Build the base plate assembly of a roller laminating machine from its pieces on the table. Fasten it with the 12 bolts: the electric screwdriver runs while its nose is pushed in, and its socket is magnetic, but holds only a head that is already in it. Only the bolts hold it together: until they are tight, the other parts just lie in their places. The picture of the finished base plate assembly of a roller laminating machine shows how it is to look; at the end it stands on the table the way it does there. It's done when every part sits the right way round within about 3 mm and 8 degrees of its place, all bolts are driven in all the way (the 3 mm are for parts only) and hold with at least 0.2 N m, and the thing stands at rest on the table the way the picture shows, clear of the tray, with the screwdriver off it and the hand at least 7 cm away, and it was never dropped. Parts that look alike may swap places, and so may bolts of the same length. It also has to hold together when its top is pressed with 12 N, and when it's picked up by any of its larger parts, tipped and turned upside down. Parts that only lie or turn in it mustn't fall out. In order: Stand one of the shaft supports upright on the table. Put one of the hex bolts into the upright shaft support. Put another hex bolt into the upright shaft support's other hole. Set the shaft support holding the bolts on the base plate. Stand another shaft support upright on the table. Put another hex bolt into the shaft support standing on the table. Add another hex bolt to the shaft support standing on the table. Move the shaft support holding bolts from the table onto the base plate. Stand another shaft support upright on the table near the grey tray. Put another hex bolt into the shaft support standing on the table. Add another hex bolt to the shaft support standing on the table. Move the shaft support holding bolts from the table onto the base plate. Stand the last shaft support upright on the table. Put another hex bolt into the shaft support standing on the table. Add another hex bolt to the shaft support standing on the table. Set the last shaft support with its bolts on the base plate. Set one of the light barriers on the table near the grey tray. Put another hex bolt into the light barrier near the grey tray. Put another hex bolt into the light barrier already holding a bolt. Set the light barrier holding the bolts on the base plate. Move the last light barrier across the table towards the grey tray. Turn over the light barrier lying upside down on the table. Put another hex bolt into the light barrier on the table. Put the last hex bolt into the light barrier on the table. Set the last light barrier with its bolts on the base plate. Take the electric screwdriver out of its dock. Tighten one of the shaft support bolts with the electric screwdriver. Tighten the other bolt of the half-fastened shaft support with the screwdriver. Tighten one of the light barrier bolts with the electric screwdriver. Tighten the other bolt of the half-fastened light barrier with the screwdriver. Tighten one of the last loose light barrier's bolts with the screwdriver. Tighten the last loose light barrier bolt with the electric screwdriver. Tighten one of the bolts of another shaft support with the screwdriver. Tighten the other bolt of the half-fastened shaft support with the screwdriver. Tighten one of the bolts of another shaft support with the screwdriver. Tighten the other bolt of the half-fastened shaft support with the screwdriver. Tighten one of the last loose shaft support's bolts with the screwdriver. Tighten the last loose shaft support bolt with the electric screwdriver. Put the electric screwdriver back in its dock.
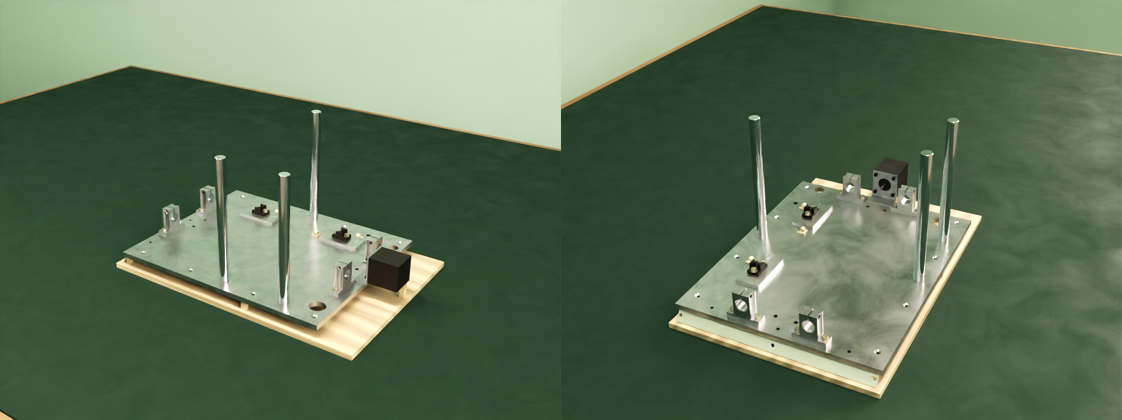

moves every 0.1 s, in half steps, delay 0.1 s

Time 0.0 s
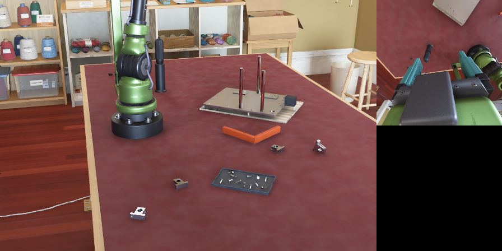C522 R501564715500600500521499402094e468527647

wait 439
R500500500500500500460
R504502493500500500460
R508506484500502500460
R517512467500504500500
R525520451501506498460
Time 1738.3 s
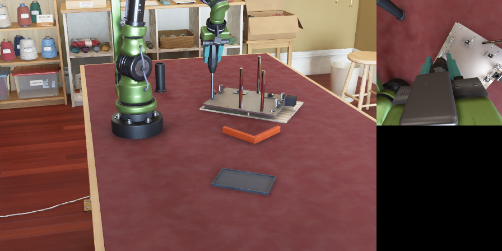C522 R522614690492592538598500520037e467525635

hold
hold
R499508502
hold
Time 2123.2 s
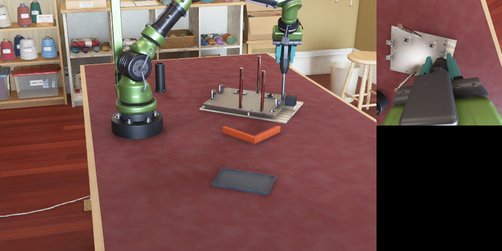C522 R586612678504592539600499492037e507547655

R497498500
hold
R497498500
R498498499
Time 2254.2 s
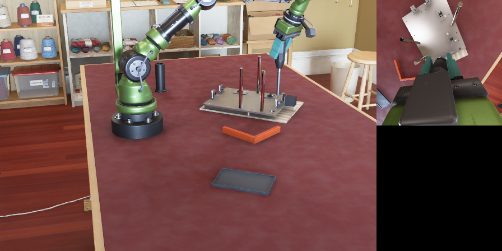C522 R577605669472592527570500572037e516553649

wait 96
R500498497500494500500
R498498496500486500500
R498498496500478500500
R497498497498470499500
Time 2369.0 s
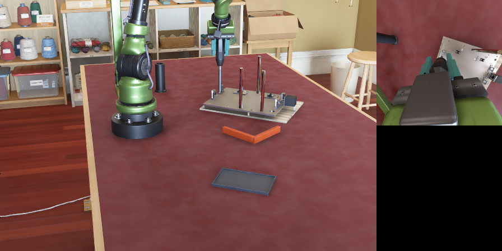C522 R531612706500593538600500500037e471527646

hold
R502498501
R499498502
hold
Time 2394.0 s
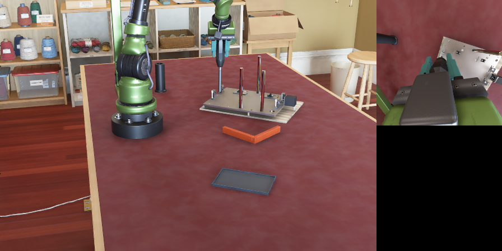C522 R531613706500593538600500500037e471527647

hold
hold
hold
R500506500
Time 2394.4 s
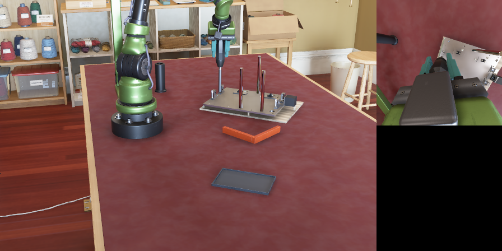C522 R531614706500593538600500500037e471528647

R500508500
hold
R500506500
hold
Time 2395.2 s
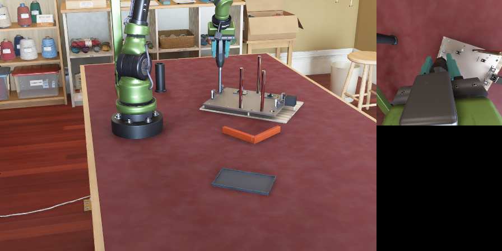C522 R531614706500593538600500500037e471528647

hold
R500506500
hold
hold
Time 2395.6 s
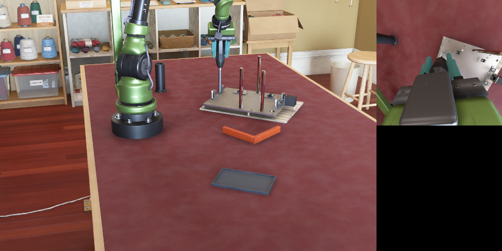C522 R531614706500593538600501500037e472528647

hold
R500506500
hold
R500508500
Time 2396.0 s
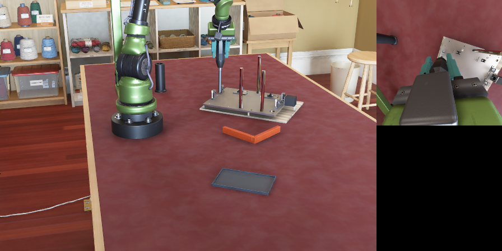C522 R531614706500593538600501500037e472528647

hold
R500506500
hold
hold
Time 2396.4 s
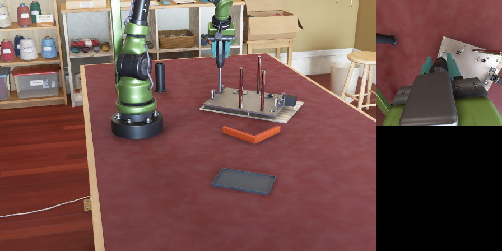C522 R531614706500593538600501500037e472528647

hold
hold
hold
R500506500
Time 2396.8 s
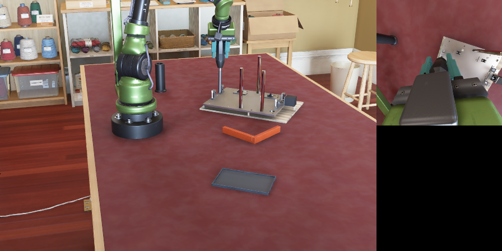C522 R531614706500593538600501500037e472528647

hold
hold
R500506500
hold
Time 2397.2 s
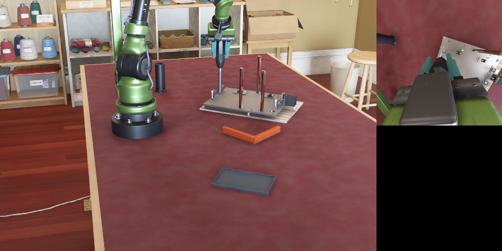C522 R531614706500593538600501500037e472528647

hold
R500508500
hold
hold
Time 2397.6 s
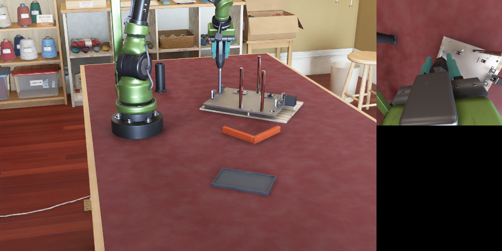C522 R531615706500593538600501500037e472528647

hold
hold
hold
Re509500492
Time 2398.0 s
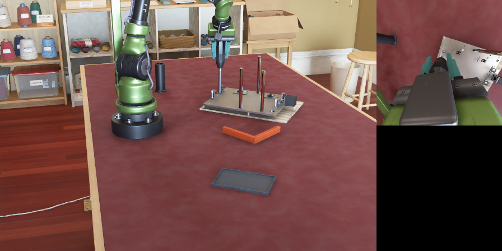C522 R531615706500593538600500500037e472528647

hold
hold
hold
hold
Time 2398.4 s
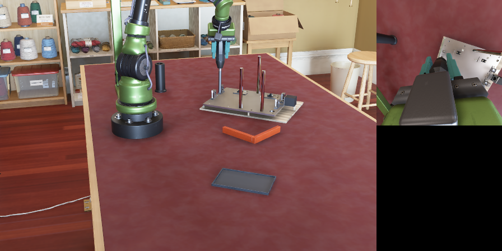C522 R531615706500593538600500500037e473528646

R502502501
R502498501
R502490501
R502482501
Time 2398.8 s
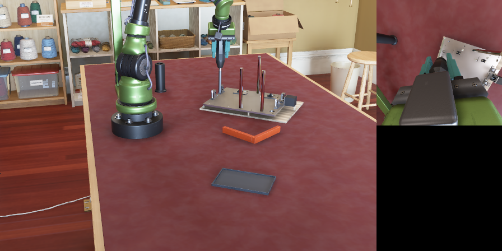C522 R531614706499593537600501500037e472527646

R502468501
R500456500501498498500
R499458502501490498500
R497464503500482500500
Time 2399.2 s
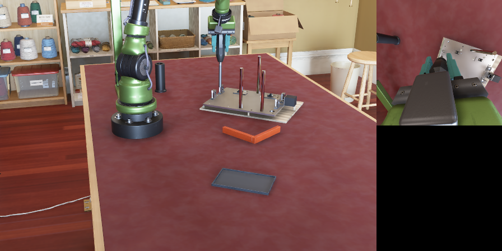C522 R531606706498593538600500505037e471527643

R498472506500470500500
R498484506502458501500
R498494506500446500500
R498498506500438500500
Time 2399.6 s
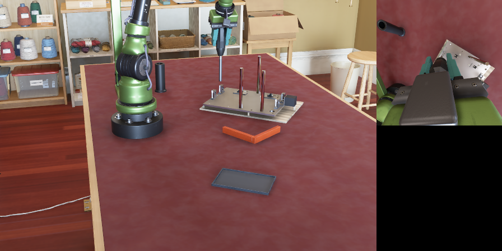C522 R530603707488593536595500532037e474528647

R498500506500436500500
R498502506500436500500
R499502507500436500500
R499502507500438500500
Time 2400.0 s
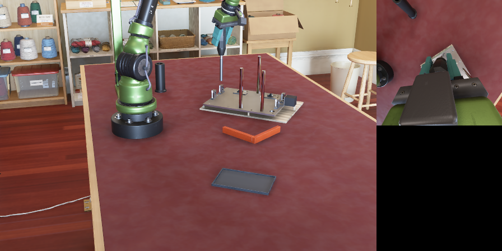C522 R530603709471593524565501576037e482532653

R499502504500440500500
R499502504500442500500
R500504503503452500500
R500504503503464500500
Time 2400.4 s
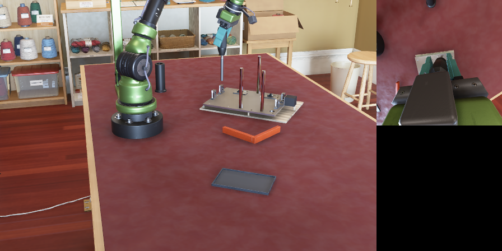C522 R530604710464592513534500594037e488536658

R500502503500478500500
R500502503498490499500
R500502500
R501500498500500500500
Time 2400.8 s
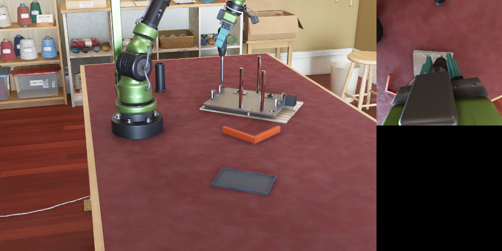C522 R530605710463593509524501597037e489538660

hold
R500498500
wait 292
R501500498
R504504498
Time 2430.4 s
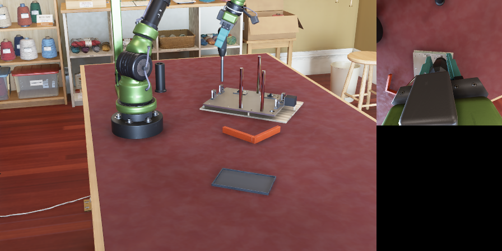C522 R530605710463593509524500597037e489538660

R505510497
R507516498
R504520498
R501520498
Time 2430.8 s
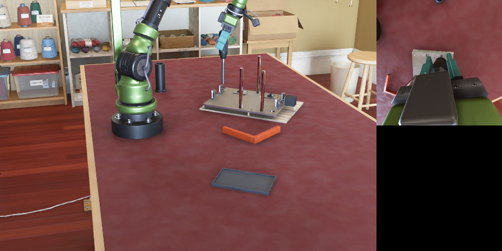C522 R531609709463593509524501597037e490538661

R501516498
R500510497
R500506497
hold
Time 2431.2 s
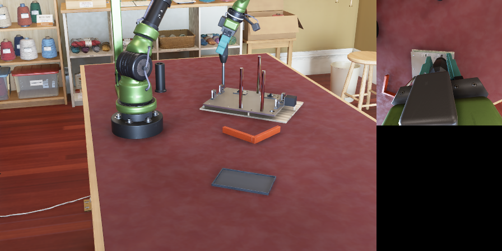C522 R531611709463593509524500597037e490539661

R501500498
R501502498
hold
R500502500
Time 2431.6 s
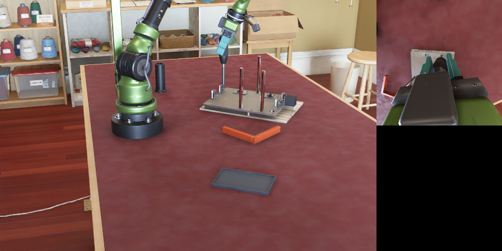C522 R531612709463593509524500597037e491539661

hold
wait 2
R502500501
hold
R499500502
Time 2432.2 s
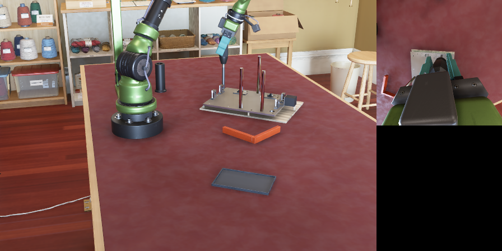C522 R531612709463592509524501597037e491539661

R496500502
R496500502
R497500503
hold
